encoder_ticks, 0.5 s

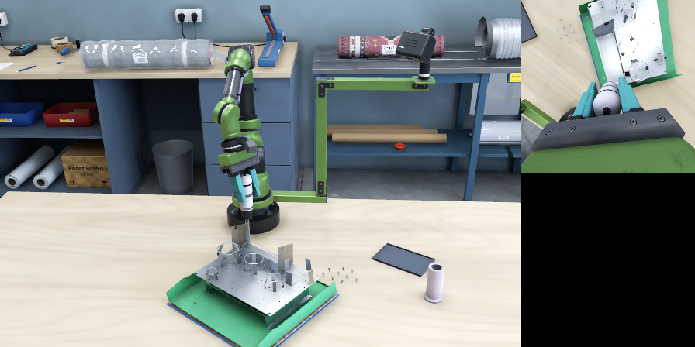R joints -12 -21 -14 130 -8 70 105, 265 30 234, 21 24 -95, 76 -65 1, 38. Camera 1553 246 907, -90 -13 -42, -12 99 -4
1911,1807,1892,3523,1956,2839,3243,38

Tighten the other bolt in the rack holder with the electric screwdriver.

1912,1808,1892,3526,1958,2834,3243,28
